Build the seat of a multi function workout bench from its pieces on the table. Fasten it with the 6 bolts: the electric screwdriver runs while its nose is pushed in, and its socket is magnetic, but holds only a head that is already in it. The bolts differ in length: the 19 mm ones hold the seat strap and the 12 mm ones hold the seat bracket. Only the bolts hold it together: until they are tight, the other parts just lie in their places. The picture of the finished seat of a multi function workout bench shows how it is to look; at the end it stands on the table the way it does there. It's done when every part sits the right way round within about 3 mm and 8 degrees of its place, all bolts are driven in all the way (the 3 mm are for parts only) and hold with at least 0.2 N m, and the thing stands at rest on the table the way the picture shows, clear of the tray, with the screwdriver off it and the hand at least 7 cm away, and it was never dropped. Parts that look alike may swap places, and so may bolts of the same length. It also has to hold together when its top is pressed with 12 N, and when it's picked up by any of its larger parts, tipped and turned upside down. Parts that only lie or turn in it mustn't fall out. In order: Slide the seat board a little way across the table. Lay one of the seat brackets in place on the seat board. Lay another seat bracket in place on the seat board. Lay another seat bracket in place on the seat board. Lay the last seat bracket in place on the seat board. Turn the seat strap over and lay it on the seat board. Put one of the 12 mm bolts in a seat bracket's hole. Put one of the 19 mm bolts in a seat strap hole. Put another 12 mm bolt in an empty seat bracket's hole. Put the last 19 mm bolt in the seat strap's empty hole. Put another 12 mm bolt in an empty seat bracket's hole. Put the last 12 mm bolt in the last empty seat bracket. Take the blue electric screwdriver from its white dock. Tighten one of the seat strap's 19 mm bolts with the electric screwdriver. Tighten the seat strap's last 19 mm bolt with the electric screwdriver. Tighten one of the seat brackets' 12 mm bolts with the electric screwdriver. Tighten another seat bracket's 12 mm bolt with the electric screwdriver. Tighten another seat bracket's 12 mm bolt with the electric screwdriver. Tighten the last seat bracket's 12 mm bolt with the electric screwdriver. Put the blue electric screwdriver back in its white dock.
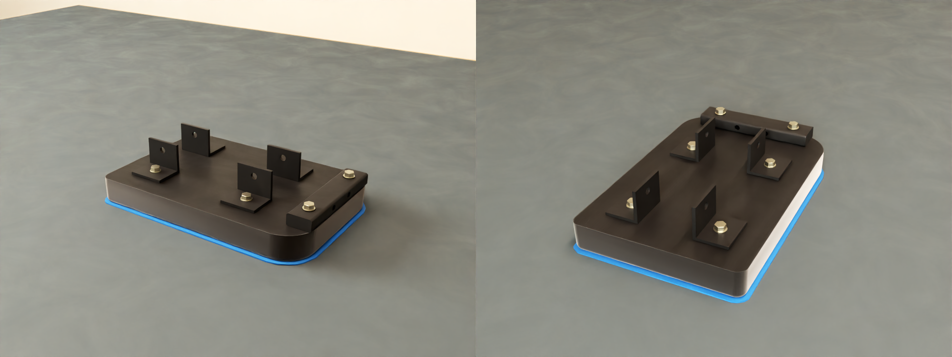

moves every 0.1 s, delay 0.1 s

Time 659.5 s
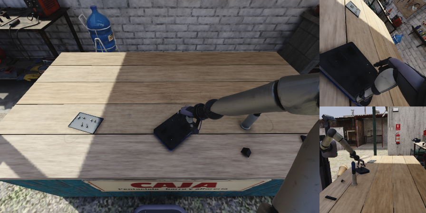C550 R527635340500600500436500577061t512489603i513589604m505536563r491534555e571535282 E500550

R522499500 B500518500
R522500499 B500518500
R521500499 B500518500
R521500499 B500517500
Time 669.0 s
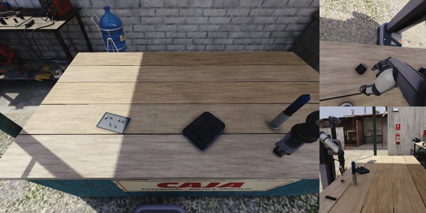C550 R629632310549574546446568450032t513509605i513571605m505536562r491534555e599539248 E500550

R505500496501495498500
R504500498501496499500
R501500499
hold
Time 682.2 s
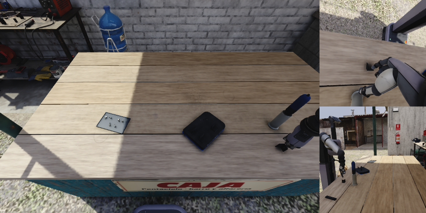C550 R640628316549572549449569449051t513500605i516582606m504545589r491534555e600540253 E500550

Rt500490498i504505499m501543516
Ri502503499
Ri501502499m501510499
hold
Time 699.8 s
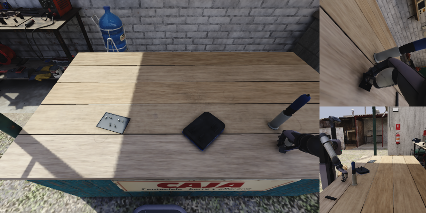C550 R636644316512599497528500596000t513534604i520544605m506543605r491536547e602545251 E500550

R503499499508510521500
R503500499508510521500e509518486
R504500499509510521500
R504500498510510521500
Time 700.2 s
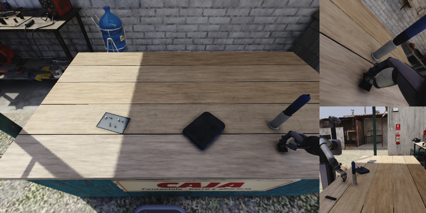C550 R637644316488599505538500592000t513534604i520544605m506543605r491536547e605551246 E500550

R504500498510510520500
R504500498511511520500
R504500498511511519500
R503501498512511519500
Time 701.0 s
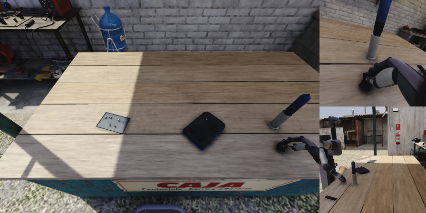C550 R639643315451580536560500580000t513534604i520544605m506543605r491536547e609558242 E500550

hold
hold
R499500500i499495498
hold
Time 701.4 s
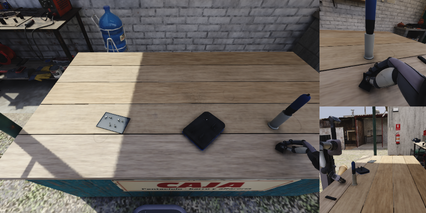C550 R639644314447572544564500577000t513534604i520544605m506543605r491536547e609561242 E500550

hold
hold
hold
hold
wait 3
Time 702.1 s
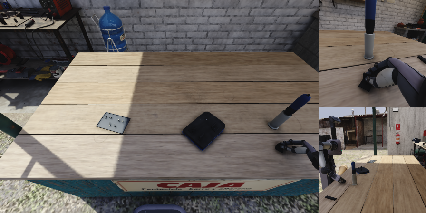C550 R640644314447572544564500577000t513534604i520544605m506543605r491536547e610561242 E500550

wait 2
Rt500508498i499497499m499495498
Rt500502500i500499500m500499500
Rt500499500i500501500m500501500
Rt500498500i500502500m500502500
Rt500497499i500504499m500504499
Rt500495500i500506500m500507500r500500501
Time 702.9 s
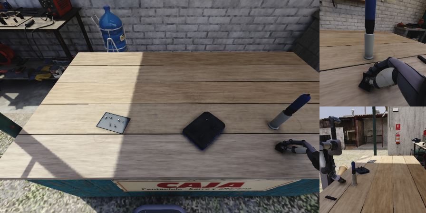C550 R640644314447572544564500577002t513531604i520547605m506546605r491536547e609561242 E500550

Rt500491500i500508500m500510500r500499504
Rt500493500r500499504
Ri500504500r500499505
Rr500499504
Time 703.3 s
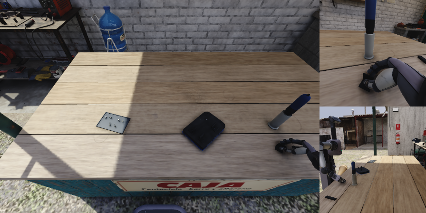C550 R640644314447572544564500577018t513524604i520554605m506555605r492535551e609561242 E500550

R499498500499500498500r500499504
R498498501495500493500e497488507
R497497502491500488500
R495496503487500484500
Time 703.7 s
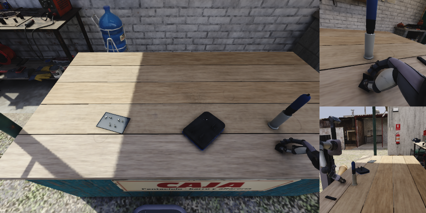C550 R640644315451577541564500577020t513523604i520555605m506556605r492534555e609558244 E500550

R495495503486500483500
R495495502485500482500
R496496502485500482500m499500500
R496497502485500482500
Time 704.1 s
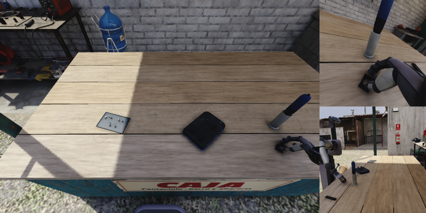C550 R639643315468591527564500577020t513523604i520555605m506556605r492534555e606550246 E500550

R496496502485499482500
R496497502485499482500
R496497502485500482500
R496498502486500483500
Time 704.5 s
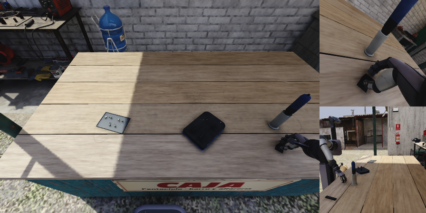C550 R639643315487599511564500577020t513523604i520555605m505556605r492534555e604545248 E500550

R496498502488500485500
R497498502492500490500
hold
hold
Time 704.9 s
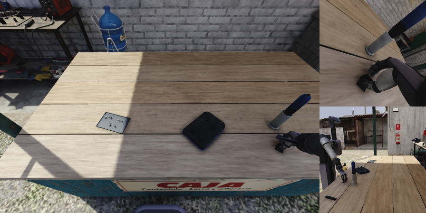C550 R639642315500600500564500577020t513523604i520555605m505556605r492534555e603543251 E500550

hold
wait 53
R498501499
R498504499
R498505498500501500500
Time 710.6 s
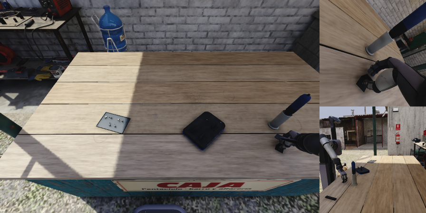C550 R638643315501600500564500577020t513523604i520555605m505556605r492534555e603543251 E500550

hold
hold
R498500500
hold
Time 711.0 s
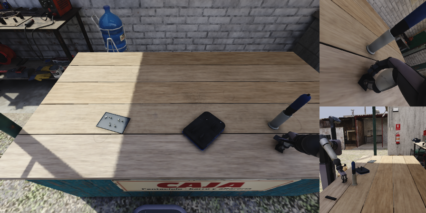C550 R638644315500600500565500576020t513523604i520555605m505556605r492534555e604545250 E500550

hold
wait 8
Rt499504500i500497500m500495500
hold
Ri500497501m500495500
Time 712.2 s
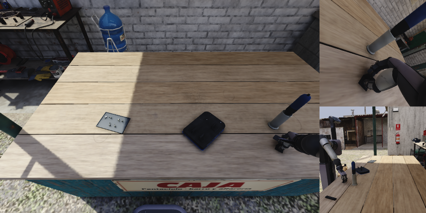C550 R638644315500600500565500576014t512526604i520553605m505552605r492534555e604545250 E500550

Rt500503501i500497501m500495500
Rt500503500i500496500m500495500
Rt500504500i500494500m500495500
Rt500505500i500494500m500495500
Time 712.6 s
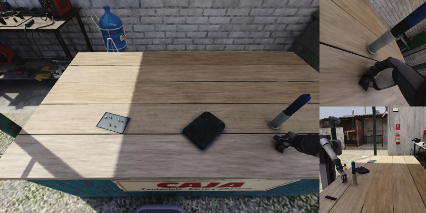C550 R638644315500600500565500576006t512529604i520549606m505546605r492534555e604545250 E500550

Ri500494500m500495500
Rt500504500i499495499
Rt500502499i499498499m500499499
Rt501507498i499497499m500497498r500500499
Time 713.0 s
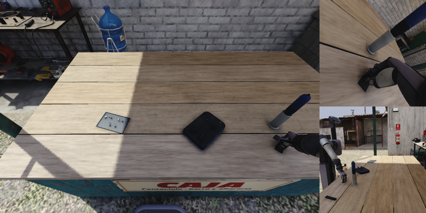C550 R638644315500600500565500576000t512531605i520544606m505543606r492534555e604545250 E500550

Rt501511496i499496498m500495497r500500497
R499496500t501512496i499495498
R499488499i499494498m499494497
R499480499r500500498
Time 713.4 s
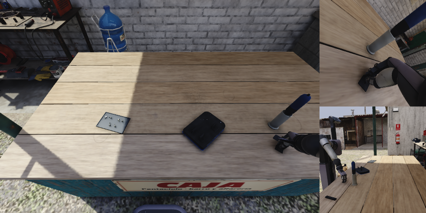C550 R638643315501600500565500576000t512533604i520544605m505543605r492534553e603544250 E500550

R499474499500500501500r500500498
R500475500m500494497r500500498
R500483500r500500498
Rr500500498
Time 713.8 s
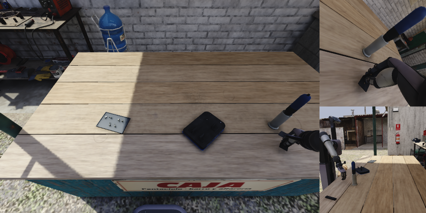C550 R638636315500600500565500576000t512533604i521543606m505543605r492534551e599538253 E500550

Rr500501498
Rr500501498
Rt501512496
Rr500501499
hold
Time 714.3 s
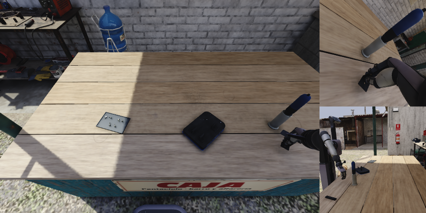C550 R638635315500600500565500576000t512533604i521543606m505543605r492535548e597535254 E500550

Rr500501499
hold
hold
hold
hold
hold
Rt502512496
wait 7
Ri498495498
hold
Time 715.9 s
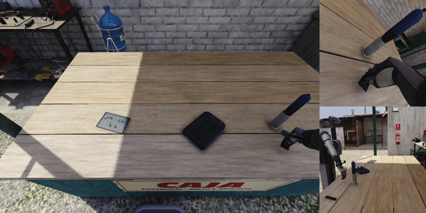C550 R638635315500600500565500576000t513533605i521543606m505543605r492536547e598535254 E500550

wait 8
Rt501512496
hold
hold
hold
hold
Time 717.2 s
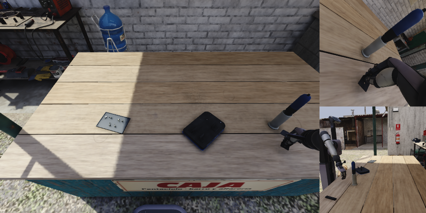C550 R638635315500600500565500576000t513533605i520543606m505543605r492536547e598535254 E500550

hold
hold
hold
Ri499495498
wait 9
Rt501512495
hold
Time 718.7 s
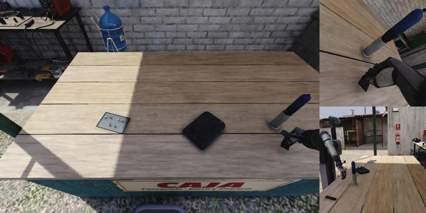C550 R638635315500600500565500576000t513533605i521543606m505543605r492536547e598535254 E500550

hold
hold
hold
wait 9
Ri498496499
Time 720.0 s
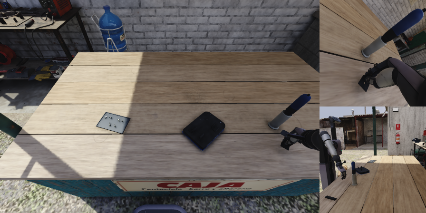C550 R638635315500600500565500576000t513533604i521543606m505543605r492536547e598535254 E500550

hold
Ri498495498
Rt501511496
hold
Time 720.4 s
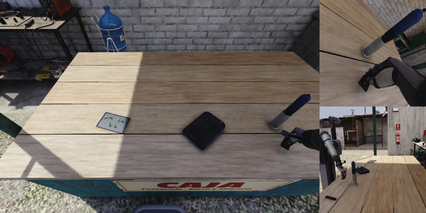C550 R638635315500600500565500576000t513533604i520544606m505543605r492536547e598535254 E500550

hold
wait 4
Ri499495498
hold
hold
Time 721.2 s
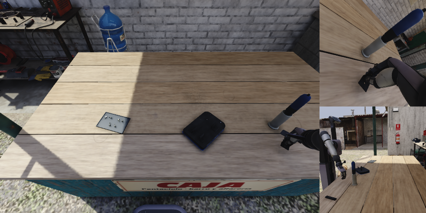C550 R638635315500600500565500576000t513533604i520544606m505543605r492536547e598535254 E500550

hold
Rm499493496
hold
hold
Rm500494497
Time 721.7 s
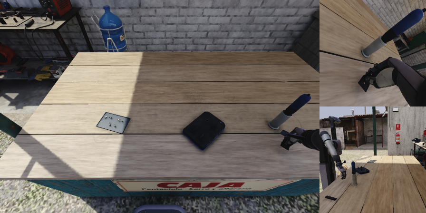C550 R638635315500600500565500576000t513533604i520544606m504543605r492536547e598535254 E500550

hold
Rt500511496
hold
hold
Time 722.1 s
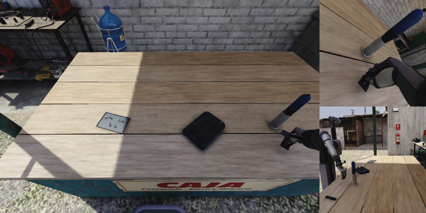C550 R638635315500600500565500576000t512533604i520544606m505543605r492536547e598535254 E500550

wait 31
R496497501500501500500
R488493505500507499500
R477487510500514499500e490487507
R463481516500523499500e480480517
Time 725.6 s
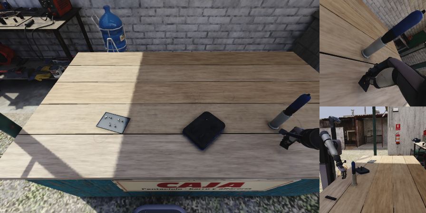C550 R635634316500600500569500572000t512533604i520544606m505543605r492536547e596534255 E500550

R452479521501530499500
R444482523501534499500
R441487523500536499500
R441491522499536499500m500493496
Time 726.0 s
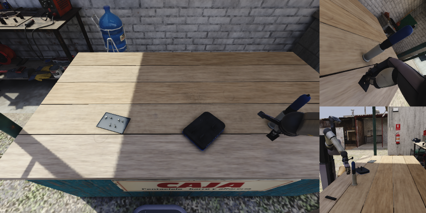C550 R620631323501600501587499549000t512533604i520544606m505543605r492536547e590532261 E500550

R442494522499535499500
R447496520500533499500
R452497519500530500500
R453497518500530500500i499496499m498493496
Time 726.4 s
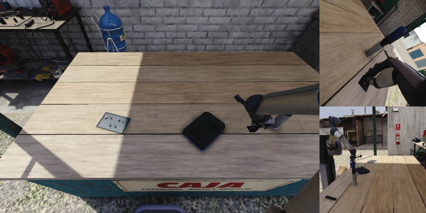C550 R602629330503600500599497511000t512533604i520544606m506543605r492536547e579531274 E500550

R451497520500531500500
R446498521499534499500
R443500522499535499500i499495498m499494497
R441501521499536499500
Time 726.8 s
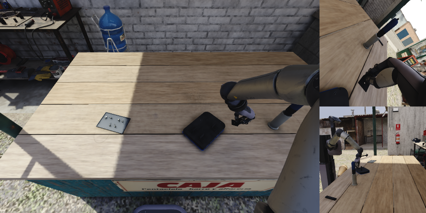C550 R586629337503600499597497475000t512533604i520544606m505543605r492536547e569535285 E500550

R442502519500535500500
R446505518500533500500
R453508518500530500500
R463511515499523500500i499496499
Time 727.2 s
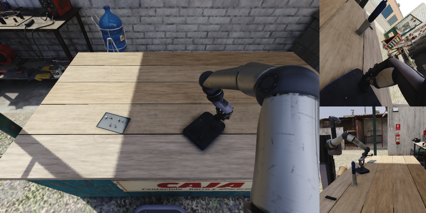C550 R566630344503600497577496436000t512533604i520544606m504543605r492536547e556547298 E500550

R473514511499517500500
R484515505
R491515502501505500500
R496513500
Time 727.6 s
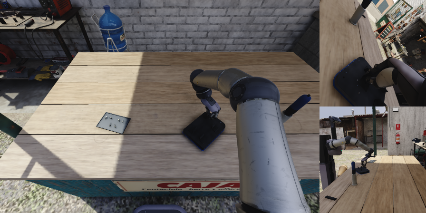C550 R560635347502600495567495426000t512533604i520544606m504543605r492536547e551555301 E500550

R498510500
R499507499
R499505499
Ri499495498
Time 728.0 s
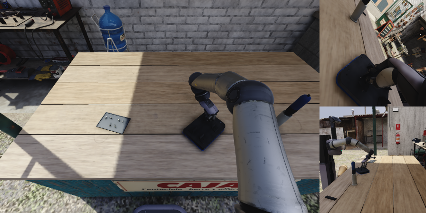C550 R559639347502600496566496425000t512533604i520544606m504543605r492536547e551558302 E500550

hold
Ri499496498
hold
hold
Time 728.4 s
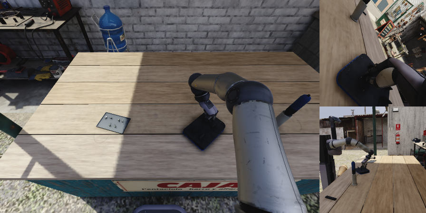C550 R559639347502600496566496425000t512533604i521544606m504543605r492536547e551558302 E500550

hold
hold
hold
hold
hold
hold
hold
hold
hold
hold
hold
hold
hold
hold
hold
Ri498495498
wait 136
R500500500499499500500
R500502500498497501500
R500504500497496502500
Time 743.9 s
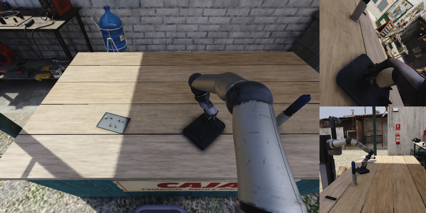C550 R559639347502600496566496425000t512533604i520544605m504543605r492536547e551558302 E500550

R500506500497495502500
R500505500497496502500
R500503500
hold
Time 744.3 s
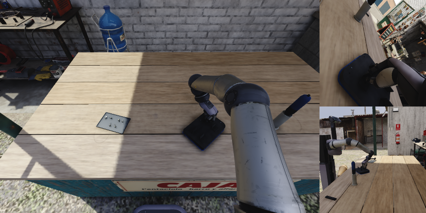C550 R559641347500600492570494429000t512533604i520544605m504543605r492536547e550561303 E500550

R499500500
hold
R498500499
R498501498
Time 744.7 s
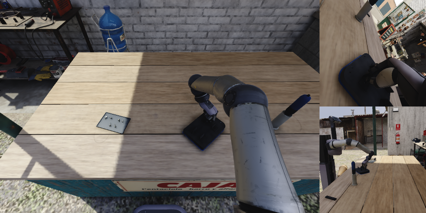C550 R559641348500600492570494429000t512533604i520544605m504543605r492536547e550562303 E500550

hold
R499500498
R500500498
R501500498
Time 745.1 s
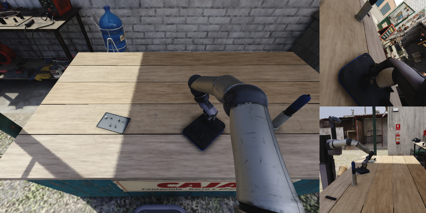C550 R559641347500600492570494429000t512533604i520544605m504543605r492536547e550561303 E500550

R501500500
hold
R500499502
R498499501
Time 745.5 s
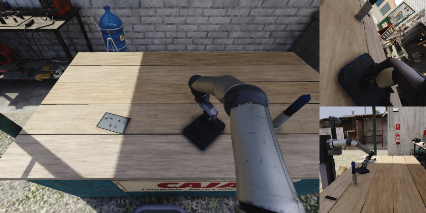C550 R559642347500600492570494429000t512533604i520544605m504543605r492536547e550562303 E500550

R497500501
R496500499
R497500498501500499500
R498500497501499498500
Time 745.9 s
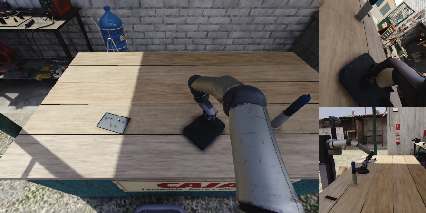C550 R559642348500600492570494429000t512533604i520544606m504543605r492536547e550562303 E500550

R500500497
R501500497500499498500
R502500498500499498500
R502500500500499497500
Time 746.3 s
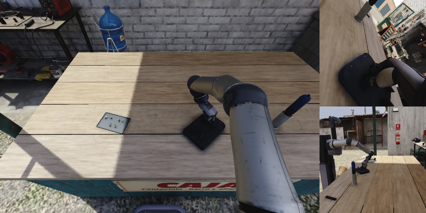C550 R559642347502600493571493430000t512533604i520544606m504543605r492536547e550561303 E500550

R501499502500499497500
R499499503500499497500
R498499502500499498500t502510496
R497500501500499498500
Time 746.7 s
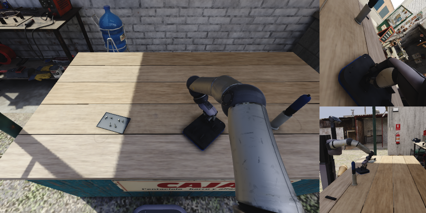C550 R562644349505600493571491430000t511534604i520544605m504543605r492536547e551564305 E500550

R496500500500499498500
R496500498500499498500
R498500497501499497500
R499499496501499497500t501510497
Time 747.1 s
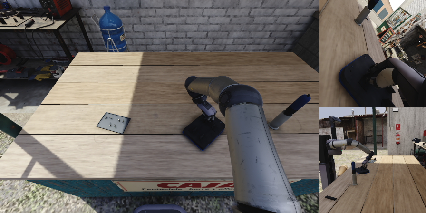C550 R559642347508599492572489431000t512534604i520544606m504543605r492536547e547562304 E500550

R500500497
R501500498500499498500
R501500500500499498500
R501500500500499498500
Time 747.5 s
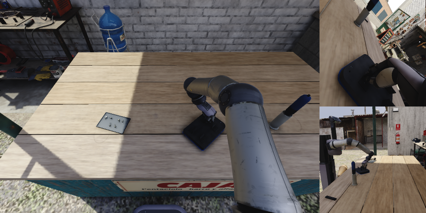C550 R559642347510599493572488432000t512533604i520544606m504542605r492536547e547561303 E500550

R499500500
hold
hold
hold
